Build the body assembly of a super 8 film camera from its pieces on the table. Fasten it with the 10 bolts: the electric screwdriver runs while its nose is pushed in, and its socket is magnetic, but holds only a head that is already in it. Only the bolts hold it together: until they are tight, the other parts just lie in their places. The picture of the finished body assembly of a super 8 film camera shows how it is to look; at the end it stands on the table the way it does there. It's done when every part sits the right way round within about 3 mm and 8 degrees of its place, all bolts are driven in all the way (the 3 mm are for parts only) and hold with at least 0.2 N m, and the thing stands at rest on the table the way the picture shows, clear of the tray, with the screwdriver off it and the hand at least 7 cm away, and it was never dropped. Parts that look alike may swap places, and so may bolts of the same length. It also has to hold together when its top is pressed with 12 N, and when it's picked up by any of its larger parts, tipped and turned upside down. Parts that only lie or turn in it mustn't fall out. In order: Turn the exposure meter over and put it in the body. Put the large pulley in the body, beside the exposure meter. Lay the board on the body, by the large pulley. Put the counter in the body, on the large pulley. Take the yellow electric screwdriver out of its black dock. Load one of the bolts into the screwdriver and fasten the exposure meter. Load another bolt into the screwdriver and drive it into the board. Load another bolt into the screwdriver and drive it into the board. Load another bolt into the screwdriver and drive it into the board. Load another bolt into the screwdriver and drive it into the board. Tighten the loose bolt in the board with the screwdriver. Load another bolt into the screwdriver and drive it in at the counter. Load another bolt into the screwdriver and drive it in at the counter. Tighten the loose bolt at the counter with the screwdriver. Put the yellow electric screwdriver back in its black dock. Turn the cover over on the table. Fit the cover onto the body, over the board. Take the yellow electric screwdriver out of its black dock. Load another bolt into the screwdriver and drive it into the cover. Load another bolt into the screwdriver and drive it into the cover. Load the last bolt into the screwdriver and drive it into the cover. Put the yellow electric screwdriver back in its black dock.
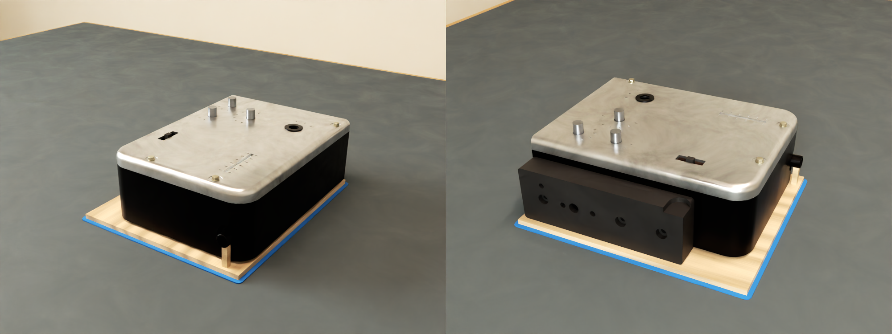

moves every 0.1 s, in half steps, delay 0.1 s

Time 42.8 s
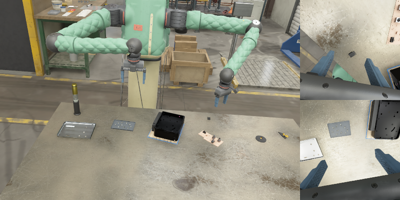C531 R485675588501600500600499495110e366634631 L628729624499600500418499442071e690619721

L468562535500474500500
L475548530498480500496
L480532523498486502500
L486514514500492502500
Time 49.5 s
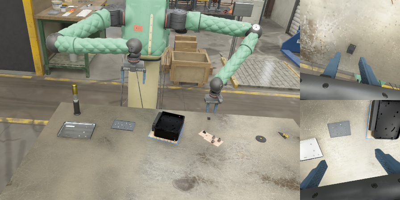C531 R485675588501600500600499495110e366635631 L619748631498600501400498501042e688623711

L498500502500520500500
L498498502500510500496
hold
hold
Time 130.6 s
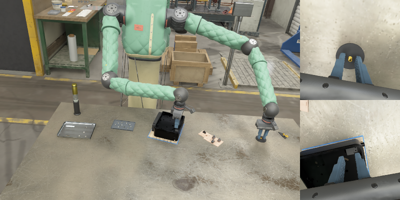C531 R553737572500600500468500405024e443695636 L694761581498600501400498506027e680645693

L500496502500500500495
L498496502500500500473
L498496502
hold
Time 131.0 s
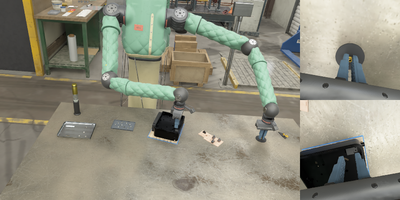C531 R553737572500600500468500405024e443695636 L694761581498600501400498506008e680645693

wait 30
R498496502
R488494496 L498490502
R478490488 L496480501
R458488475498498500500 L488468502500502498500
R441484464 L475462502500506498500
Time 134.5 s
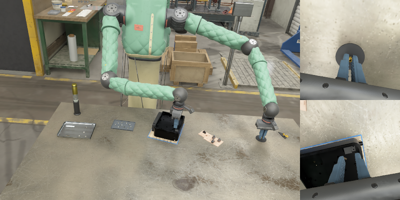C531 R551737571500600500468500405024e441694635 L693760581498600501400498506007e680644694

R427480451500498500500 L453458500500510500500
R422476444500496500500e474478484 L435458501500516502500
R416478443500496500500 L416464504500520500500e498496489
R410480442500496500500 L402470506500524500500
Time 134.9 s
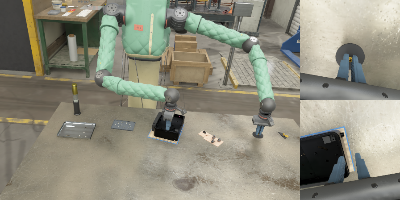C531 R537733560500600499470500404024e432691633 L684752581499600501401499513007e682641696

R409480440 L395470507500524500500
R409482440500498500500 L397470509500524502500
R410482444500496500500 L398472505500526502500
R404480445500496500500e471474491 L394472505500526502500
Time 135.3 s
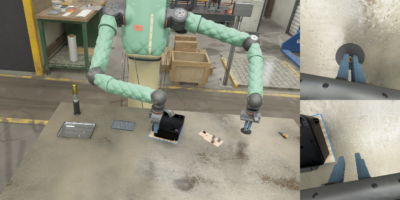C531 R518730548500600500473500404024e421686630 L664746582499600501405499530007e683639697

R401482451500496500500 L392474504502526500500
R403482460 L396476505500526500500
R401480459498496500500 L394478505500526500500e482514461
R399480459 L393476506500526500500
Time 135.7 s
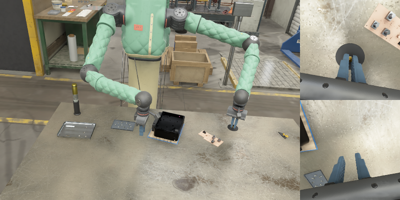C531 R498727537500600500475500403024e410681630 L641742582499600501412499548007e681640694

R394482464500496500500e468482497 L392478504500526500500
R392486470500496500500 L392482504500526502500
R394486476500496500500 L392484502500524502500
R396482481500496500500 L394484503500524500500e469522444
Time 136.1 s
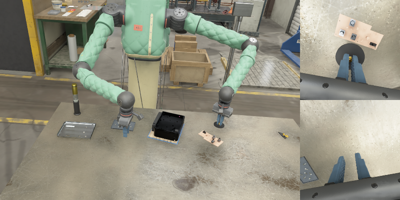C531 R476724528500600500478500402024e399677630 L619738582499600501423499564007e678642688

R395484484 L392486504500526500500
R392488490500496500500 L388486506502526500500
R395490499e459492513 L391488506500526500500
R392490504500496500500 L394490505500526500500
